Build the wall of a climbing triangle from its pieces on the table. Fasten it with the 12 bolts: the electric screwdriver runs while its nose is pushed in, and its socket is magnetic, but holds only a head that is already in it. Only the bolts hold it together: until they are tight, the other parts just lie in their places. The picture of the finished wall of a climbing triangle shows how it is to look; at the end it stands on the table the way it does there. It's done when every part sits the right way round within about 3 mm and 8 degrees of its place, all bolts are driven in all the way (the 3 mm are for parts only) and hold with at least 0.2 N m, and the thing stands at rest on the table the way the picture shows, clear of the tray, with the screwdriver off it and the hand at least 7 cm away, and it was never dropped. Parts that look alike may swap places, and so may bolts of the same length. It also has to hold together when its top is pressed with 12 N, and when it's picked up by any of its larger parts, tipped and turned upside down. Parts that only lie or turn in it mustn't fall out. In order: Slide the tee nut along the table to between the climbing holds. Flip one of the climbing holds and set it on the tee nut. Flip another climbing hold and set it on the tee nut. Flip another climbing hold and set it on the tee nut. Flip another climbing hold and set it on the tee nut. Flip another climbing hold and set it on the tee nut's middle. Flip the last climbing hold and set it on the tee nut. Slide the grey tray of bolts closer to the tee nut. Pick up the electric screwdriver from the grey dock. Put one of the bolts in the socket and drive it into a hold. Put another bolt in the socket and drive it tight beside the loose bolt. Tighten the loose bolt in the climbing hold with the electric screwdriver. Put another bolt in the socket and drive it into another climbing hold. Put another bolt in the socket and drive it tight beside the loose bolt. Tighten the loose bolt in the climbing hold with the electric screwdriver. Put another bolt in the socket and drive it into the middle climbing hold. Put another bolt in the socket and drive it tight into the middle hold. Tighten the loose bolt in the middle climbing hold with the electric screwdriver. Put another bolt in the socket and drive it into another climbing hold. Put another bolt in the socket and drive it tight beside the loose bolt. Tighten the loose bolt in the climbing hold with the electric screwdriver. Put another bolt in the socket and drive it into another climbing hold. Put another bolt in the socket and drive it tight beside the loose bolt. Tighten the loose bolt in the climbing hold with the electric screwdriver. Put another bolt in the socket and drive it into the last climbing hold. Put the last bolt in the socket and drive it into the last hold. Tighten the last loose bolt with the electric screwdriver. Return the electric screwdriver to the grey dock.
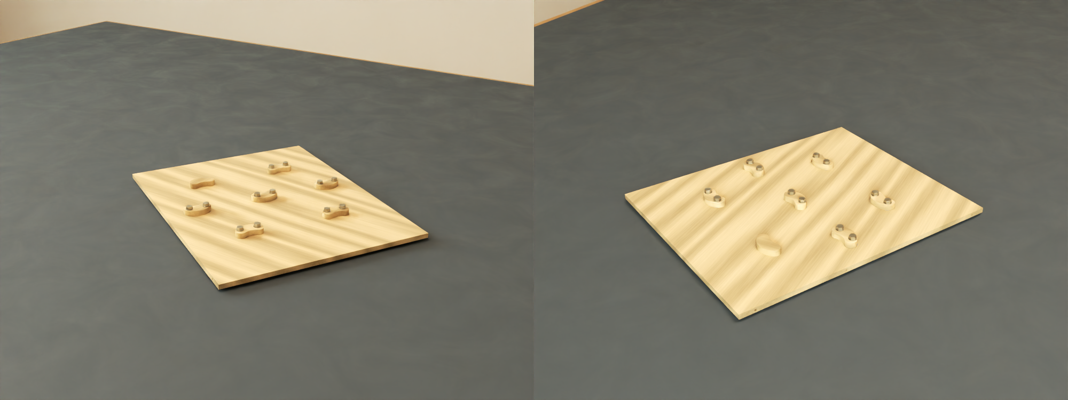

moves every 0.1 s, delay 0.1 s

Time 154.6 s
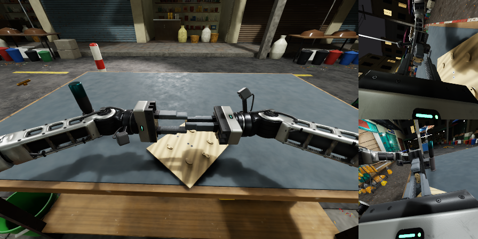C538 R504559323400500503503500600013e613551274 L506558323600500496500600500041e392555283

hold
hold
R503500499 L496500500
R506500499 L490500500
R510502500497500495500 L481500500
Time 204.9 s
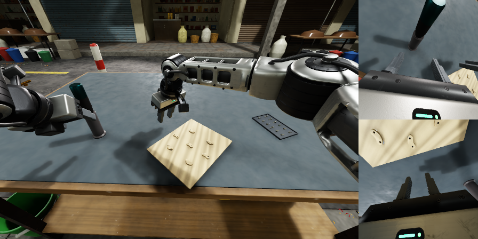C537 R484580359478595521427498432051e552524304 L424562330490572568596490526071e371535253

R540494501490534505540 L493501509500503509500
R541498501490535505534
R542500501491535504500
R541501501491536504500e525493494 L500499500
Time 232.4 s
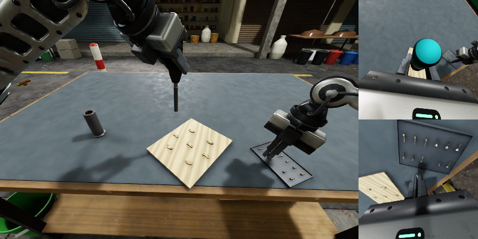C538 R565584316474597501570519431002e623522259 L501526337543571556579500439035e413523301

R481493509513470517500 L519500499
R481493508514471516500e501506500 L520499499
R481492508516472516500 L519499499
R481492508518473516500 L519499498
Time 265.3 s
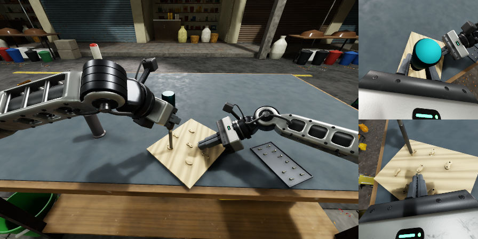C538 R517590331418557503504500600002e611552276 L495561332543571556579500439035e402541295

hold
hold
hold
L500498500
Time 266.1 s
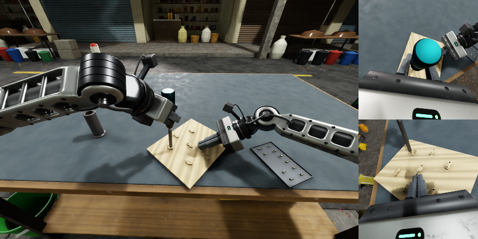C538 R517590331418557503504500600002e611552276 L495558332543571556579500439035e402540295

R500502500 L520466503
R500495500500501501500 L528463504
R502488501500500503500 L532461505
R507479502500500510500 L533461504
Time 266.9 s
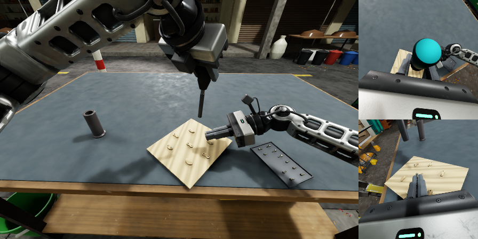C538 R523577332406533504504500600002e614555270 L520529335543571555579500439035e428520306

R514475503501500519500e502509491 L536499503
R510481503501500515500 L522506502
R506488502501500510500 L507506501501500499500
R502494501 L499504500
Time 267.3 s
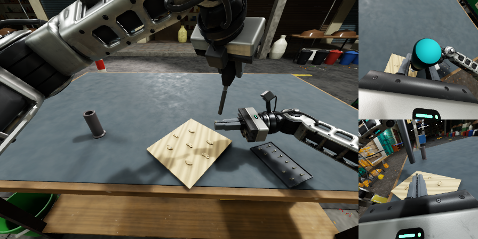C538 R528568333400509505505500600002e615559266 L532528336543571556579500439035e442516307

hold
hold
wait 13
L500500500
L499502500
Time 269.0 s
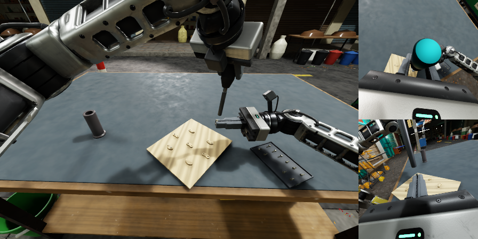C538 R528567333400507505505500600002e615560266 L532529336544571556579500439035e441517307

L499504500
L498507501
L498509501
L498508500
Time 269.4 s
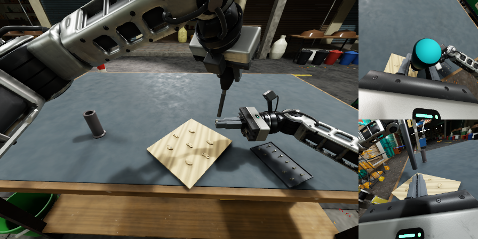C538 R528567333400507505505500600002e615560266 L532531336543571556579500439035e441518307

L499506500
L499505500
L499506500
L499507499
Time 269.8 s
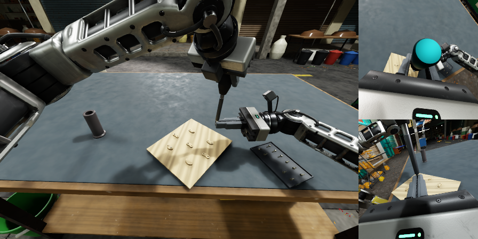C538 R528567333400507505505500600002e615560266 L531534336544570556579500439035e439520307

R500497500500500501500 L500508499
L500507500
hold
L499504500
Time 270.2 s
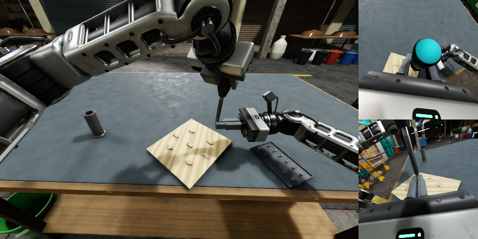C538 R528568333400507505505500600002e615560266 L531536336544570556579499439035e439521308

hold
hold
L501504500
hold
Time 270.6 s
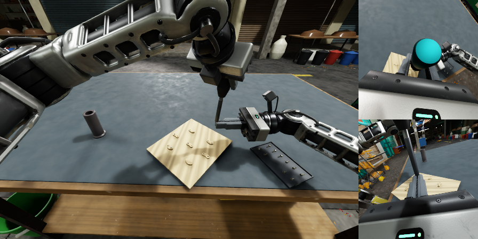C538 R528567333400507505505500600002e615560266 L531536336544570556579499439035e439521308

R500498499500500501508 L500502500
L500499500
L501497500
hold
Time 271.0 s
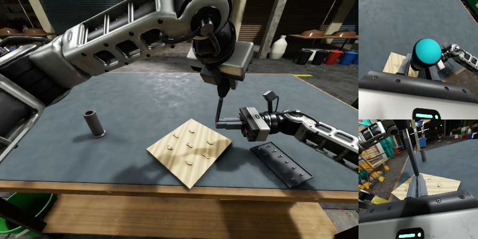C538 R529567333400507505505500600003e615560266 L531535336544570556579499439035e439521308

hold
hold
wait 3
L500500500
hold
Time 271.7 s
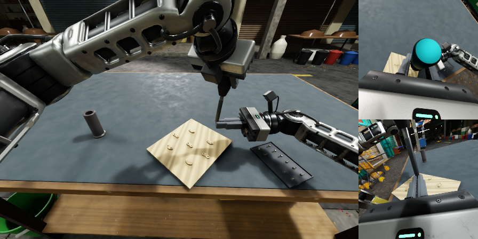C538 R529567333400507505505500600002e615560266 L531535336543571556579500439035e439521307

hold
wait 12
R500499500500500501514
R500500500500500500510
hold
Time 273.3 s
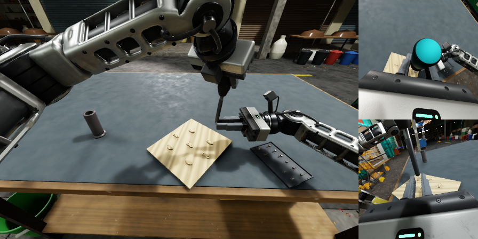C538 R529567333400506505505500600015e615560266 L531535336543571556579500439035e439521308

R500501500
hold
L500496500
L499493500
L499488500
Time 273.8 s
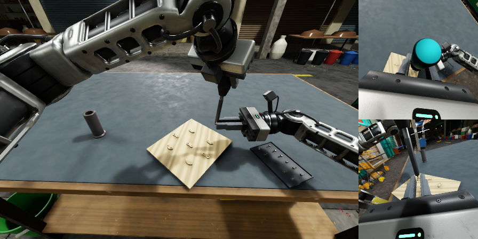C538 R529567333400506505505500600012e615560266 L531535336544571556579500439035e439521307

L499484500
R503499500 L496489499
R507498499 L490498499
R515497499500500499500 L479509500
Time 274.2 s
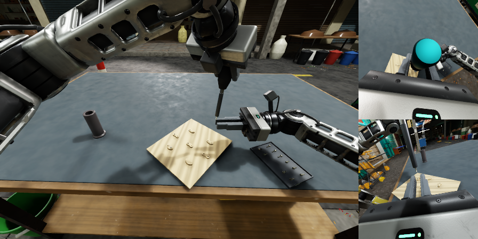C538 R529567333400506505505500600012e615560266 L530530336543571556579500439035e439518307

R523496498501499497497 L469516499
R531500494502499489508 L461520499
R536506488504499478500 L458521499
R539511484505498469497 L457522499
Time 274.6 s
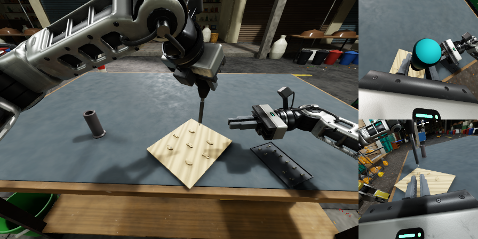C538 R540566331402518504504498600010e619556262 L516538336544570556579500439035e427523306

R540513484506497466500 L456521498
R541514484505496465505 L457522498
R541513484505495465500 L460523498
R542513484504494465500 L471524499
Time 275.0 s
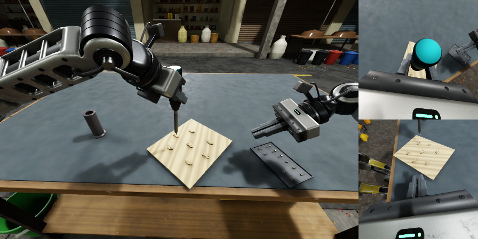C538 R558572324422563504496489599003e625545255 L498547335544570556579500439035e408531299

R543513483503493465500 L486522499
R544513483502493465500 L496517499
R544511483501493466500e502489495 L499511500
R541512484500493468500 L500505500e501506500
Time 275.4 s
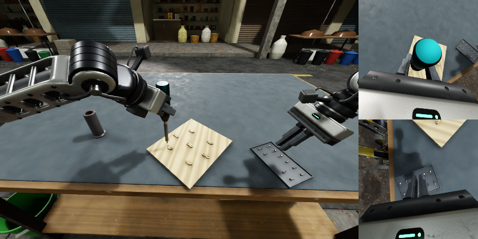C538 R576577317463593502481491598006e627539252 L492556335544571556579500439035e399537293

R537515486500493470500
R526520490499494478500e501500498
R513521494499496489500 L500498500
R504520497
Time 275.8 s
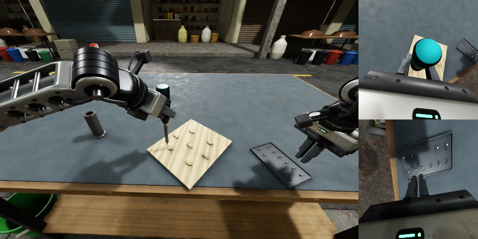C537 R588585314499600500470500595006e625538252 L489558336543571556580500439035e397539293

R500515499500500499500
R500507500
R499503500
hold
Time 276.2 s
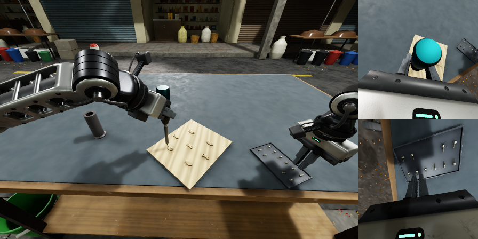C537 R588591313501600500469500595006e625540252 L489558336543571556580500439035e397540293

hold
hold
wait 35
R500502500500501500500
R500505500500502500500
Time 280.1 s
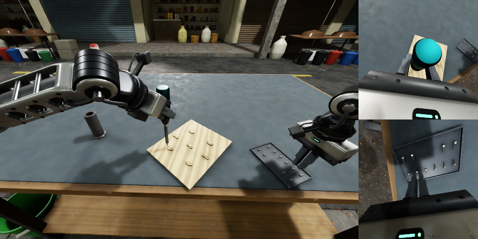C537 R588591313501600500470500595006e625540252 L489558336543571556580500439035e397540293

R500506500
R500505500500501500500
R500504500
R500505500
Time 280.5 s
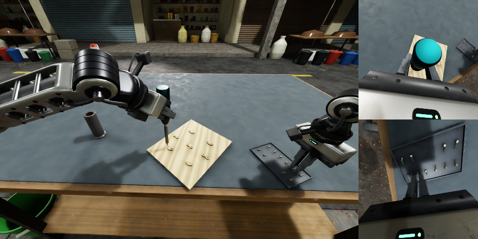C537 R588593313501600499472501596006e625540252 L489558336543571556580500439035e397540293

R499505500
R499505500
R500504500
R500500500
hold
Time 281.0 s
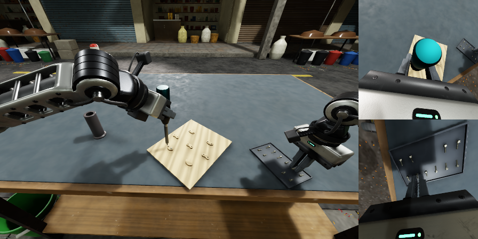C537 R588595314501600500472500596006e625541252 L489558336543570556580500439035e397540293

hold
hold
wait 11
R500500500500500500497
L501501498
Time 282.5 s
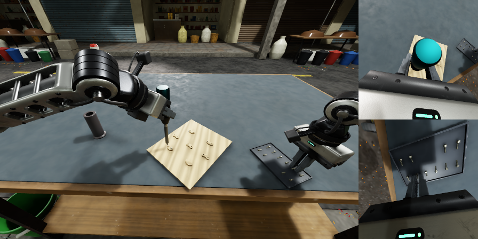C537 R588595313501600500472501596006e625541252 L489558336543571556580500439035e397540293

L502502498
L502504498
L501504499
hold
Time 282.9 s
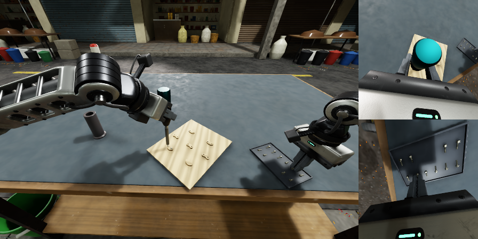C537 R588595313501600500472501596002e625541252 L490560335543571556580500439035e397540294

L500500500
hold
hold
hold
hold
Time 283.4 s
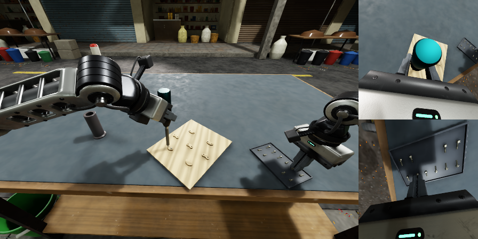C537 R588595313501600500472501596002e625541252 L490560335543571556580500439035e397541293

L499500500
L499501500
L500503500
L500504500
hold
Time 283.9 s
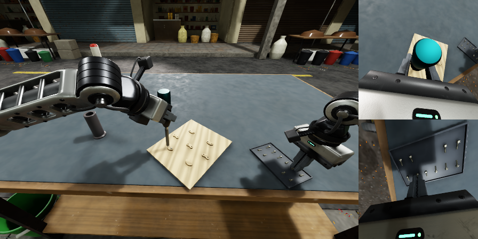C537 R588595313501600500472501596002e625541252 L490561335543571556580500439035e397541293

hold
hold
hold
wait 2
L500500500
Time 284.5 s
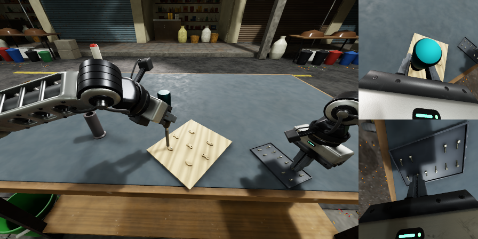C537 R588595313501600500472501596002e625541252 L490562335543570556580500439035e397541293

hold
hold
hold
hold
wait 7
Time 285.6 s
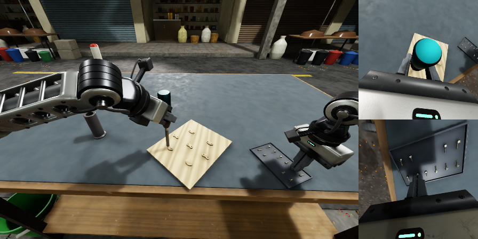C537 R588595313501600500472501596002e625541252 L490562335543570556580500439035e397541293

hold
hold
hold
hold
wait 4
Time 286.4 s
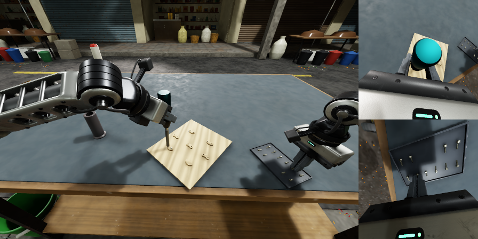C537 R588595313501600500472501596002e625541252 L490562335543570556580500439035e397541293

hold
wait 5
R500499500
R500496499 L500502500
R499492500500501501500 L500504499
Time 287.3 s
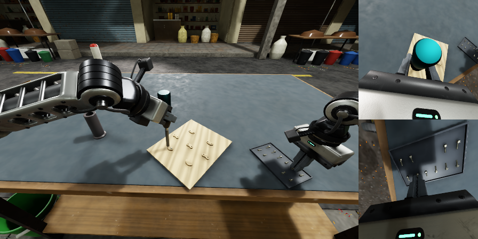C537 R588594313501600500472501596002e625541252 L490562335543570556580500439035e397541293

R494487502500501503500 L500505499
R485484505500502506500 L500505500
R469488510500504512500 L500505500
R456493514500506518500
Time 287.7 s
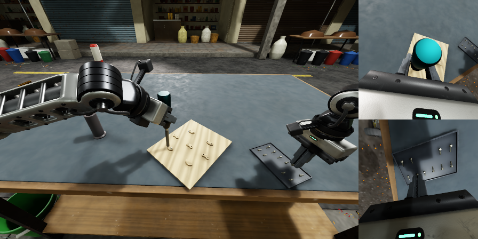C537 R585589314496600500473499596002e625540253 L490562335543570557580500439035e397542293

R449496514500507521500
R448496514499507521500 L500504501
R448495514499507521500
R448494515498507522500 L500505501
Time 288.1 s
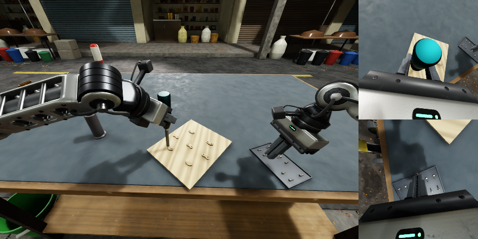C537 R564587320468595501484494598002e622543260 L490562335543570557580500439035e397542293

R448494514498506522500
R449495514498506521500e490511515
R450494514497506521500
R452493515497505521500
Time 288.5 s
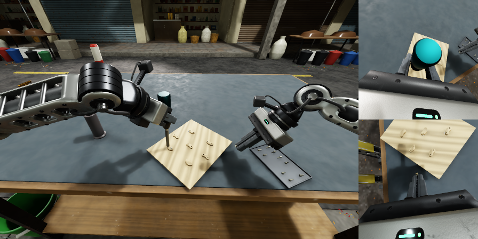C537 R542585326441580502495494600002e617548267 L490563335543570557580500439035e397542293

R454496513497504519500
R458500510497504516500
R467509507498503511500
R477517504499501505500 L500504500
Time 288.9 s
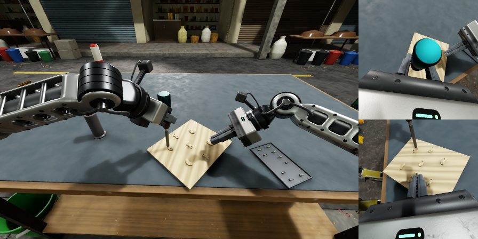C537 R522583331421561503503499600002e611555274 L490562335543570556580500439035e397542293

R486518502
R492515501
R496512500 L500505501
R498509500
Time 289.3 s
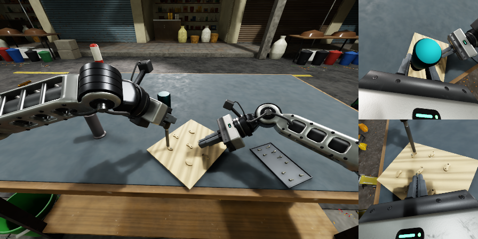C537 R515589332418558503504501600002e607560276 L490563335543570557580500439035e397542293

R500506501
R500504501
L500505500
hold
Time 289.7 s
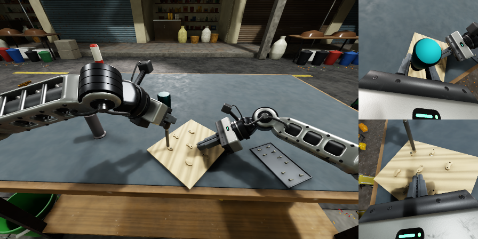C537 R514591332418558503503500600002e607561276 L490563336543570557580500439035e397542293

hold
hold
hold
hold
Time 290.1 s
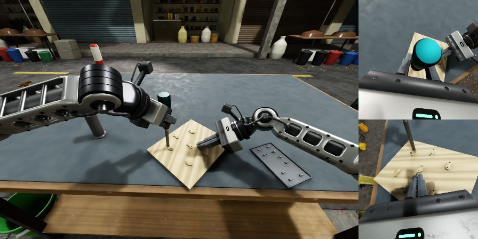C537 R514591332418557503503500600002e607561276 L490563335543570557580500439035e397542293

hold
hold
L500505501
hold
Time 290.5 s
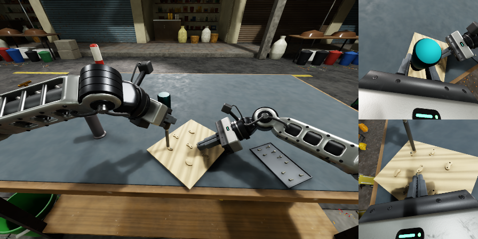C537 R514591332418557503503500600002e607561276 L490563335543570557580500439035e397542293

hold
hold
hold
hold
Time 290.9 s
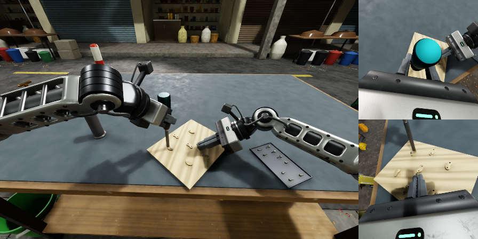C537 R514591332418557503503500600002e607561276 L490563336543570557580500439035e397542293

L500505500
hold
hold
hold
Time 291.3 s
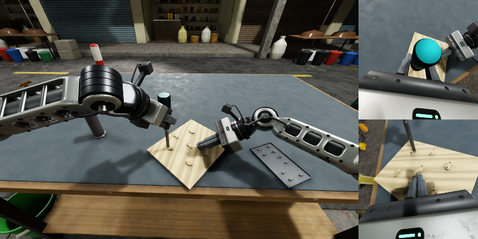C537 R514591332418557503503500600002e607561276 L490563335543570557580500439035e397542293

L501505500
hold
hold
hold
